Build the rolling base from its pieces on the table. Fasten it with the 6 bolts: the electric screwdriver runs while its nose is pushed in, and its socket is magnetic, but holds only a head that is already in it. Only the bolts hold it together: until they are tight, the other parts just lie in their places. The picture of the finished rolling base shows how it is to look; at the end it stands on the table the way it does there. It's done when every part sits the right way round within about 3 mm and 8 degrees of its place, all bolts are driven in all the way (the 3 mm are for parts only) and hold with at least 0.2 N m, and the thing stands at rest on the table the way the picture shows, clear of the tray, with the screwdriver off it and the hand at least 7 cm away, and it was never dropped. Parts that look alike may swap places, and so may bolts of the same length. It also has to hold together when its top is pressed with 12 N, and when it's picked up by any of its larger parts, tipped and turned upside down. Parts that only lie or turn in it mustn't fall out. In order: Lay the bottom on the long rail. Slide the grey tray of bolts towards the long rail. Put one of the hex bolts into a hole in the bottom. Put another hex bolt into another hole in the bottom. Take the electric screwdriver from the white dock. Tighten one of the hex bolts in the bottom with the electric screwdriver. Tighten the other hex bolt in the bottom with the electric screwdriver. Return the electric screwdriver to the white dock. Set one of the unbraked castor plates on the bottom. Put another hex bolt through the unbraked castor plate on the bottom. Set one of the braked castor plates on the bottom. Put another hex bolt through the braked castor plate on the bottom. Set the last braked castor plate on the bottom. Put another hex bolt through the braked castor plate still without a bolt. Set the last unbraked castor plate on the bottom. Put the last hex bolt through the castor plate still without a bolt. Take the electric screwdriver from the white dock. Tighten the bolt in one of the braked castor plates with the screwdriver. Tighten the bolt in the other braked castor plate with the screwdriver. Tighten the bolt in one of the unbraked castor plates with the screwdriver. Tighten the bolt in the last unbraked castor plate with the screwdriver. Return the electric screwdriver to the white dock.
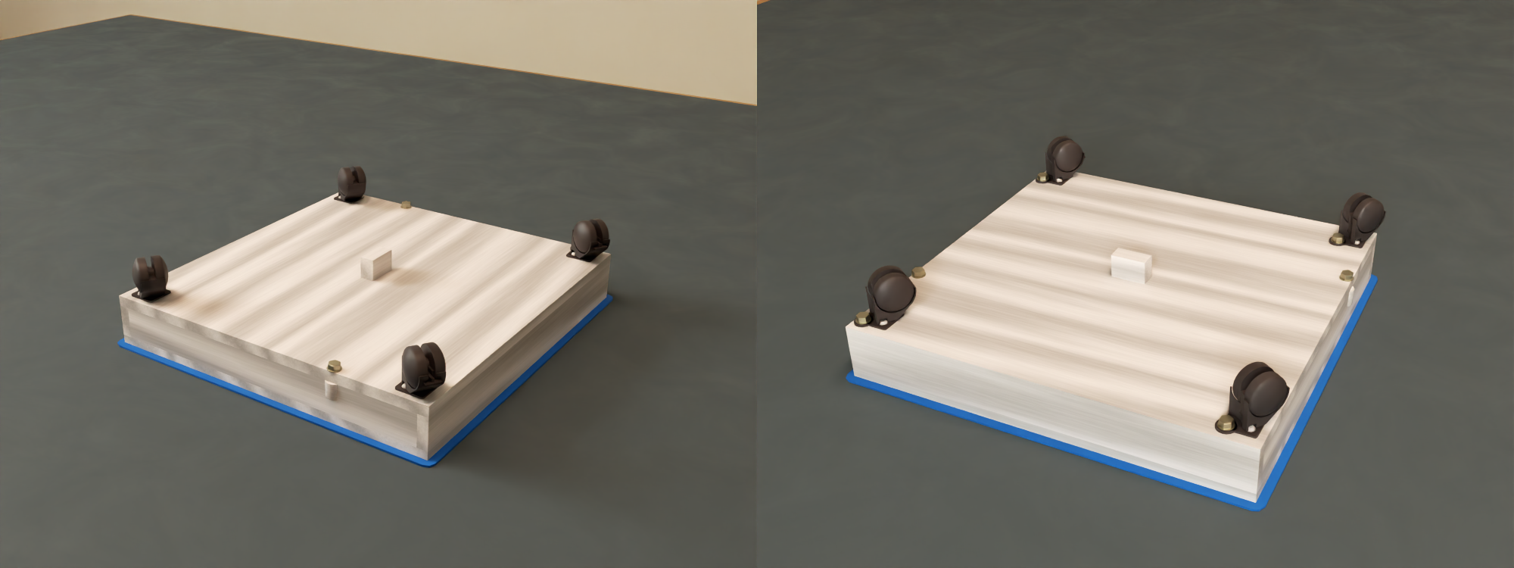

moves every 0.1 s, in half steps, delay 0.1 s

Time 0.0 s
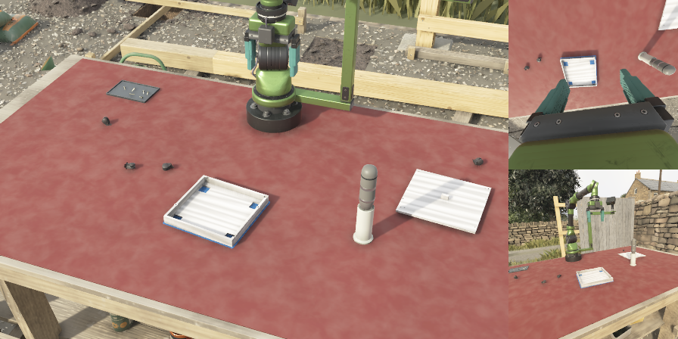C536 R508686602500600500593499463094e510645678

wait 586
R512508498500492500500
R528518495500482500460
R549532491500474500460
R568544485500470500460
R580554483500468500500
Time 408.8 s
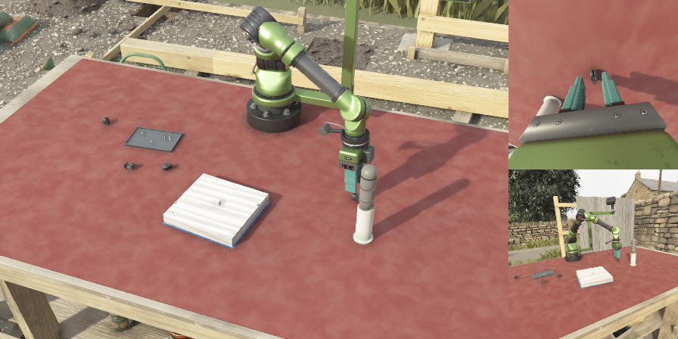C536 R560765591505600499546499589033e501672633

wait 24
R500500500500500500494
R500510500e497510493
R502526500
R502534500502498500504
R500530500
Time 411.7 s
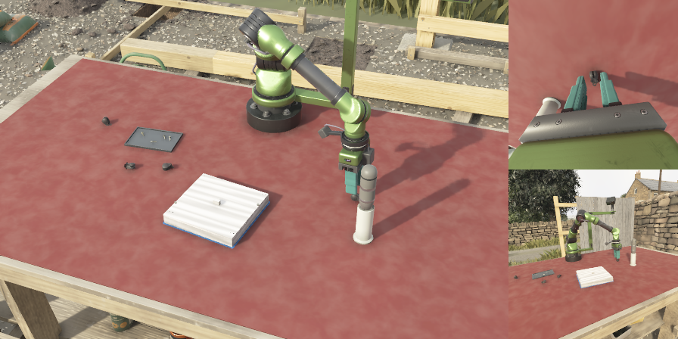C536 R560768591505600498546499589027e501674632

R500526500
R500522502
R500514502
hold
hold
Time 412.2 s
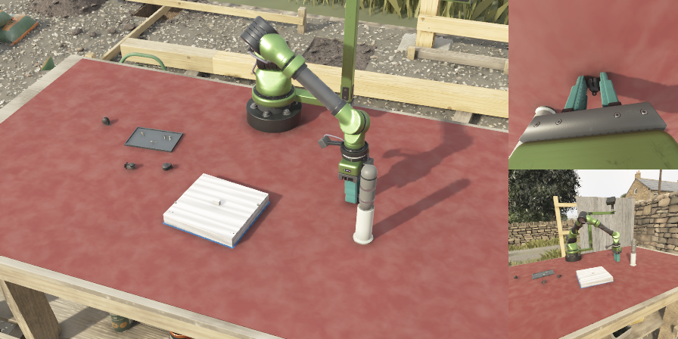C536 R560775592505600499545498589027e502677629

R500500498500500500473
hold
R500500500
hold
hold
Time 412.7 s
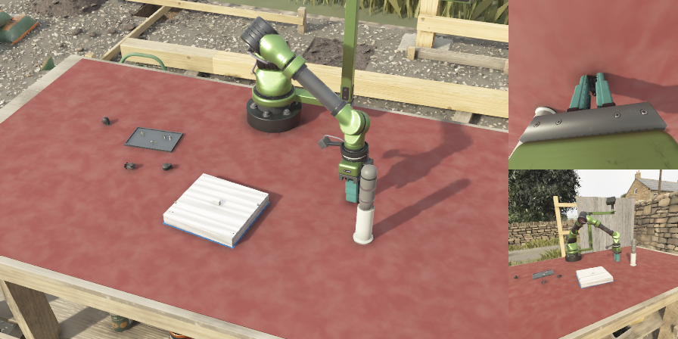C536 R560775591505600499545498589016e502677629

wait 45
R500494500
R500488500
R492472500503496506500
R477452498507486517500
R453448497512474528500
R422462495514464540500
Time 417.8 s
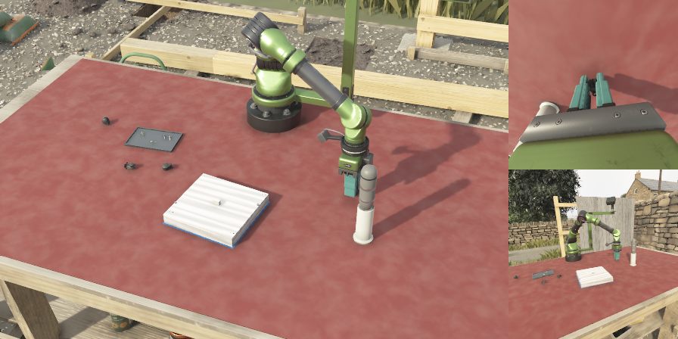C536 R558768591499600502541499591016e503674631

R399476493513458548500
R393484492510458551500e522490508
R390488490506458552500
R390488490502458551500
R390488490497458549500
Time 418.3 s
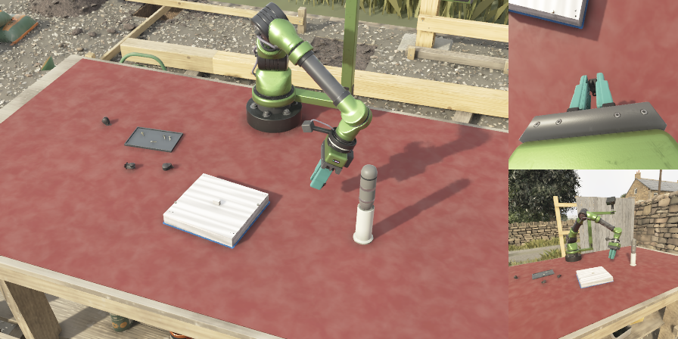C536 R532761590456590504505498600016e509670634

R390490490493458550500
R398496491489458549500
R409506493487460547500e507498503
R434518494487466537500
R465528497492478522500
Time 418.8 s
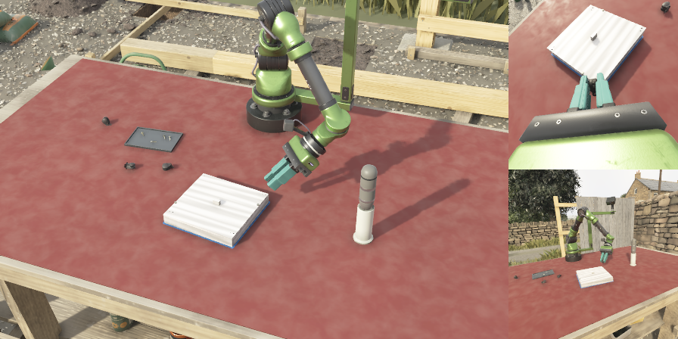C536 R503760587424560475467498594016e511666638

R488522500496490511500
R496512501
hold
R500500500
hold
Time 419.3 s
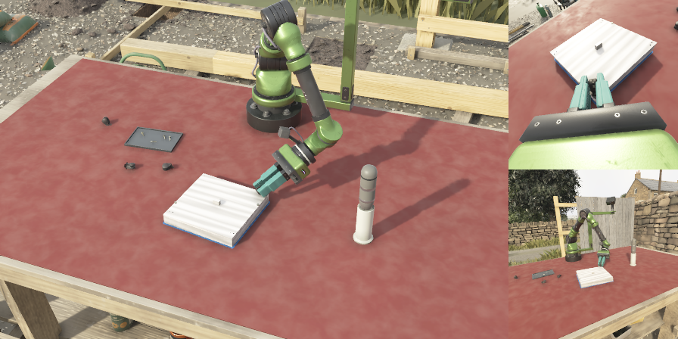C536 R498764587421550464458498591016e513669635

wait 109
R500502500
R500504500498500502500
hold
R500502500
R500504500
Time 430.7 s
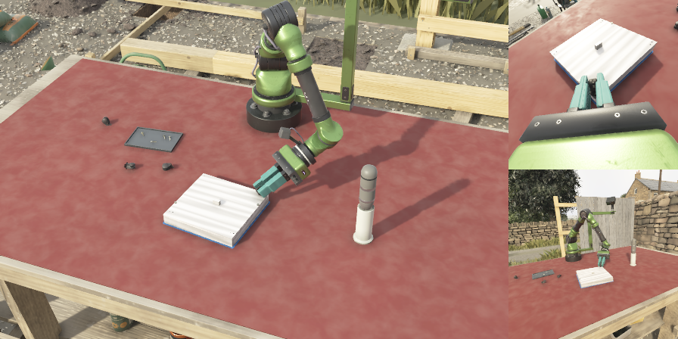C536 R498764587421549464458498591016e514669635

R500504500
R502504500
R502504500
hold
hold
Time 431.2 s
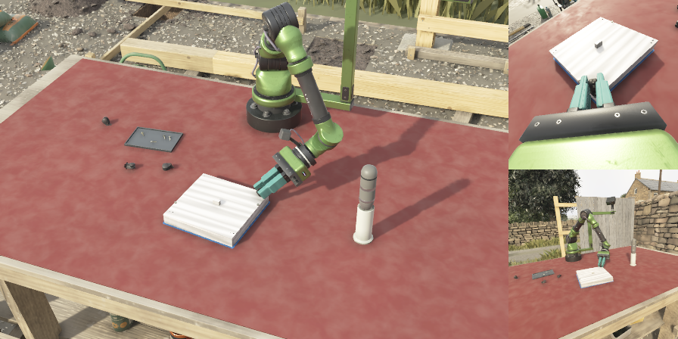C536 R499765587421549464458498591016e514670634

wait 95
R500502500500500500515
R500502500500500500508
hold
hold
hold
hold
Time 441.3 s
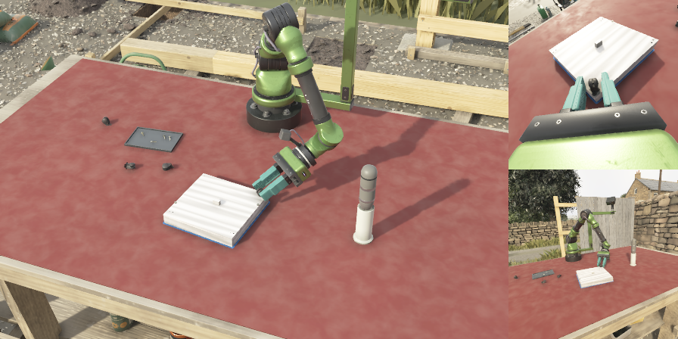C536 R499766587421549464458498591031e514670634

hold
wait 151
R500498502
R505492503
R511484506500502500504
R517470513500516500500
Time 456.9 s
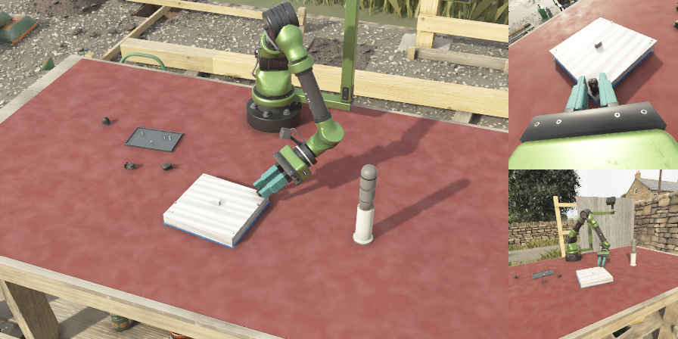C536 R500764588421549465458498591024e515669635

R515458524500534500500
R496460544500562500500
R475468560500586498500
R458480569500594498500e476516482
R446488571500594500500
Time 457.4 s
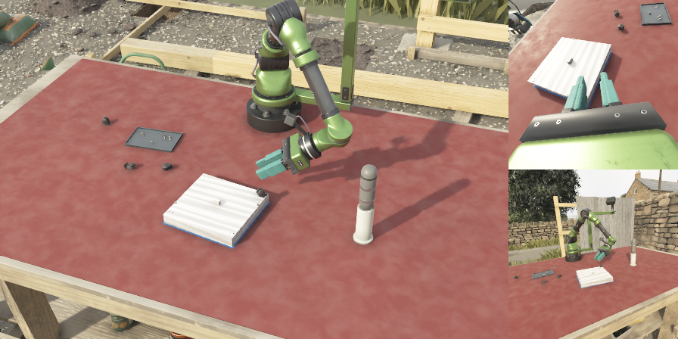C536 R498755599414551510511499599028e517668636

R438492571500594500500
R438494569500592500500
R437498565500586500500e430512497
R437500563500582500500
R436500561500580502500
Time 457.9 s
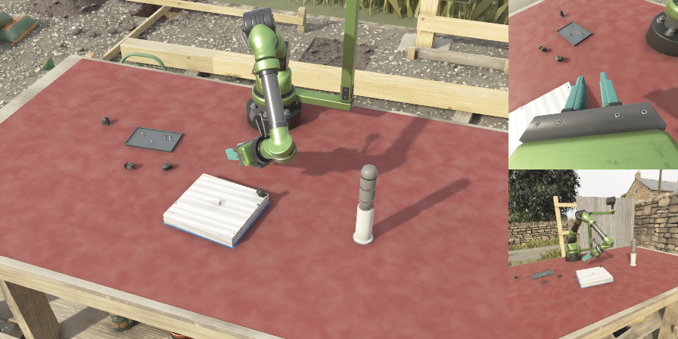C536 R481753618453551572583498556028e502672633

R438500557500578502500
R438502557500576500500
R438502557500574500500
R439502554500572500500e421508535
R439502554500570500500
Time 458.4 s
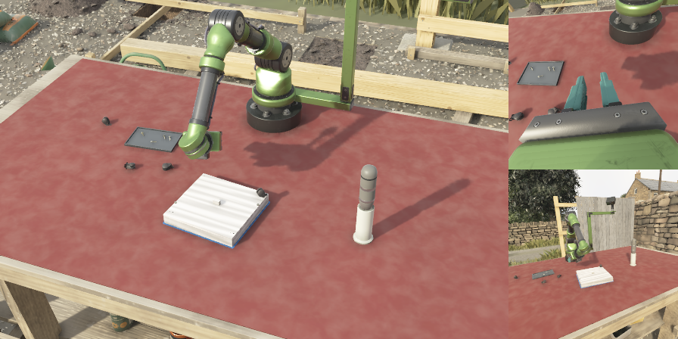C536 R464754634514551585599499484028e481674639

R439504552500570502500
R439504552500570502500
R439504552500570500500
R438506550500572500500
R436508551500572502500
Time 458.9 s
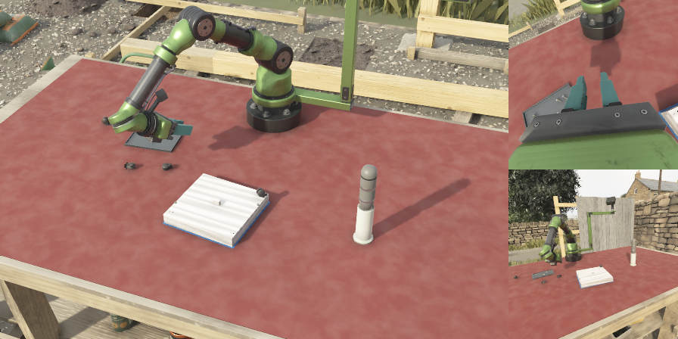C536 R445755650569551551560499420028e458679654

R436508551500572502500
R436508551500574500500
R434508549500576500500
R434510549500578502500
R434512547500582502500
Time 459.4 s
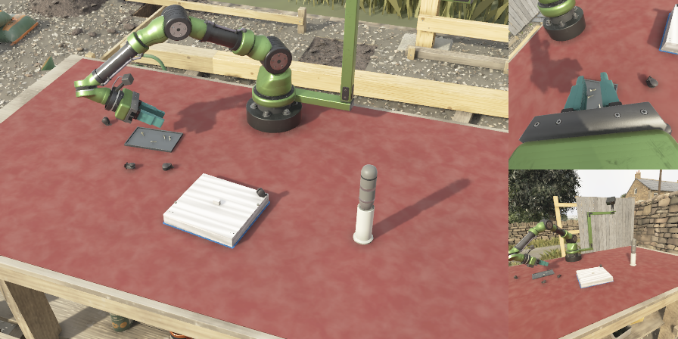C536 R429757663586551499499499400028e446685670

R433516545500586500500e474528558
R435520541500590500500
R443526531500588502500e490518514
R457530522502582500500
R479530506502560500500
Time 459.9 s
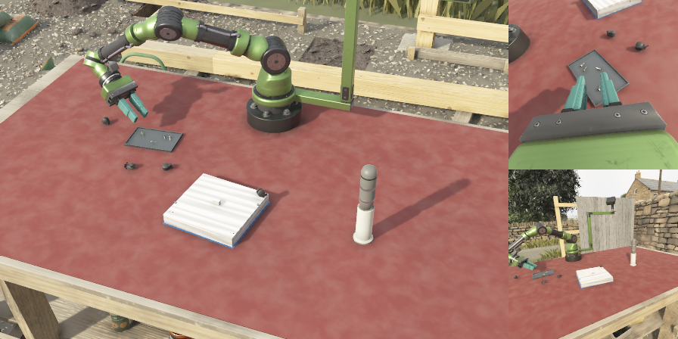C536 R411763675552551432421500439028e439693683

R495526495500536502500
R501514494500518502500
hold
hold
hold
hold
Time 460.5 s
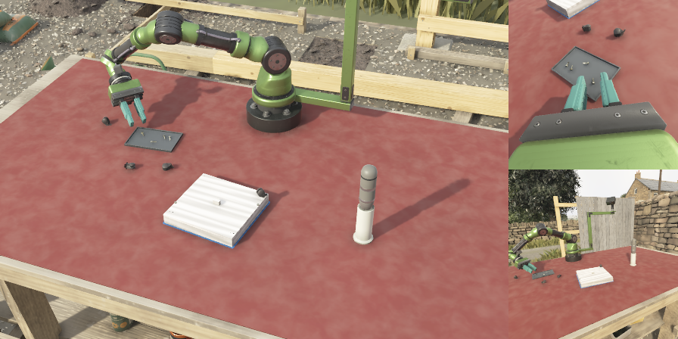C536 R410767675539552424411499454028e440693680

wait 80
R500500500500500500485
R503508495
R510518488
R512522486
R510520488
R508516490500502500500
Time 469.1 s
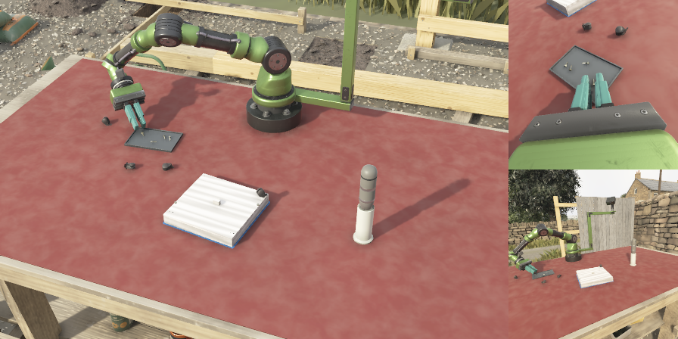C536 R412770672539552424411499454013e439695677

R507510493
R503506495
hold
R502502500500500500487
hold
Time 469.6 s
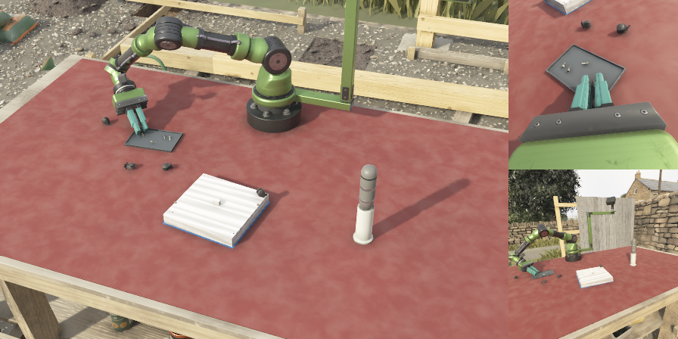C536 R413772671539552423411499455013e439696676

hold
hold
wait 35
Re500496508
Re500486520
Re501482528
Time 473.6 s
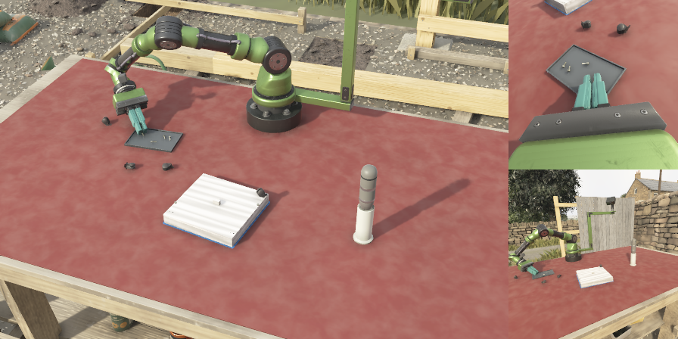C536 R413772671539551423411499455006e440695676

Re502482532
R500496500e503482526
R500486500502498500500
R509466494507492503500
R524450485514482508500
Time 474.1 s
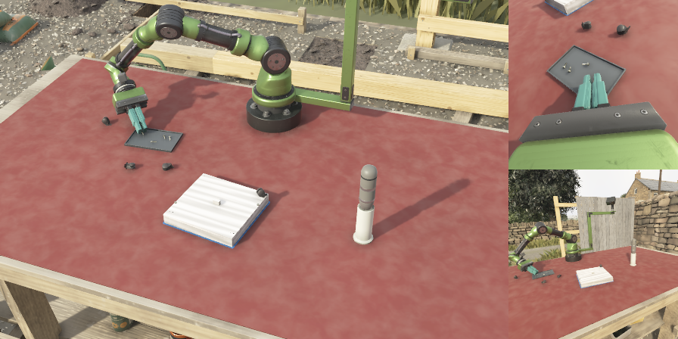C536 R413771671539552424411500454006e440690683

R546450473521474514500
R564460461524468518500
R573470456524466518500
R576478451524466518500
R576484449520466521500
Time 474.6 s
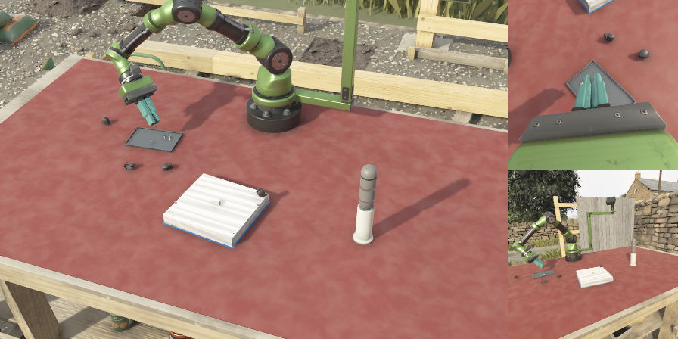C536 R427759662546570446425499434006e457672668

R575486447519468523500
R575488445519470523500
R573490445516470521500
R571492444514470522500
R572492441513470524500
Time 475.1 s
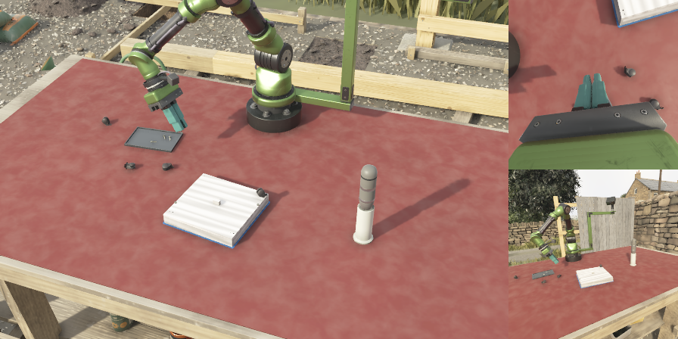C536 R449755645540589477451500413006e489655659

R572492441511470524500
R570492440509470525500
R570494438507470525500
R570496440505472526500
R566498441505472526500
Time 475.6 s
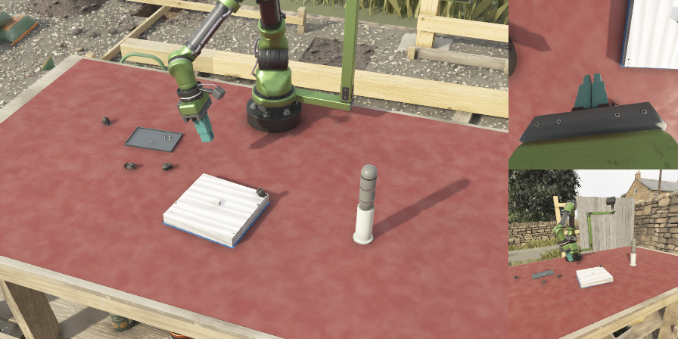C536 R467754630523597494475500403006e505649665

R562498441503472524500
R559498444501474524500
R555500447501476524500
R558502442499474525500
R563502435497470527500
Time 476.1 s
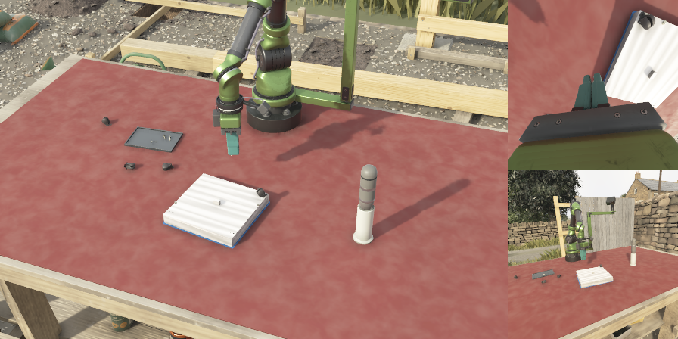C536 R484753614500600500501500400006e515648667

R564506431495468529500
R564510431493466530500e538516474
R559520436491466530500e527518472
R550530442489466529500e529522468
R533534459490474522500e523520473
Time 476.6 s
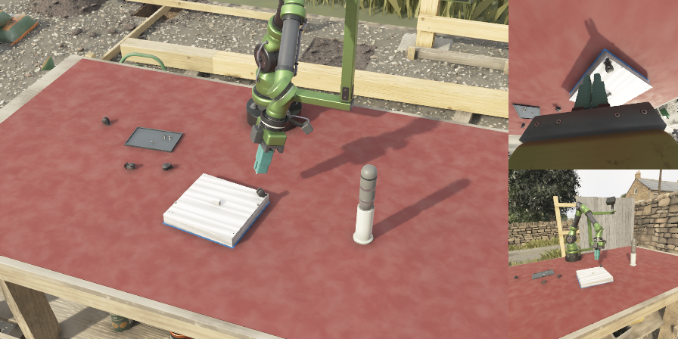C536 R501756596473596491531500405006e526652660

R515532481492484514500
R505522495495492507500e504506489
R500508500
hold
hold
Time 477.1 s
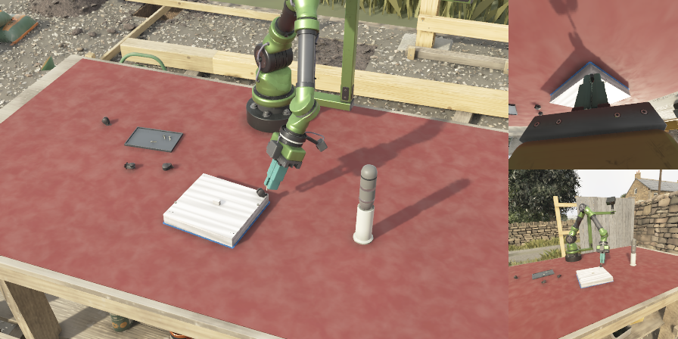C536 R506763590463591481545499410006e530656655

hold
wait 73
R500502500
R500510500
R498516500
R498514502
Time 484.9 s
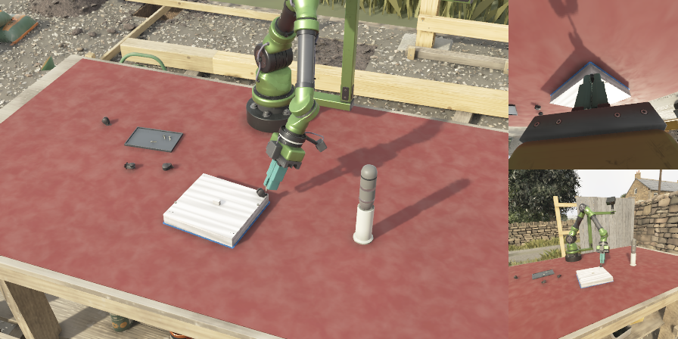C536 R506764590463591481544500410006e530656655

R498510502500500498500
R498508502
R498506502
R500504502
R500504500
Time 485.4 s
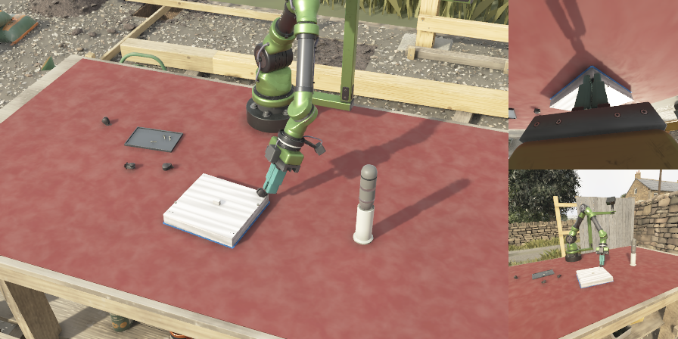C536 R505766590464591481544499410006e530657654

R500504500
R500504500
hold
hold
hold
